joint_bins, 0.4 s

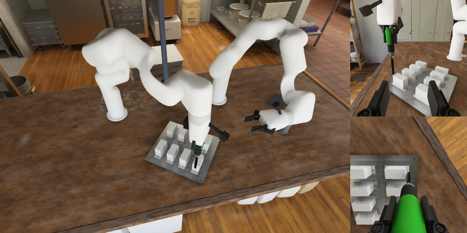R joints 18 25 21 84 -8 68 -12, 557 21 1003, 5 6 -100, 79 -61 0, 34. L joints -42 27 13 118 62 103 -147, 480 306 969, 0 -100 0, -100 0 0, 55. Camera 989 -172 1624, -68 16 -71, 22 98 0

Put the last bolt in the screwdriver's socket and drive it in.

128 130 127 135 127 119 128 0 128 128 128 128 128 128 128 158
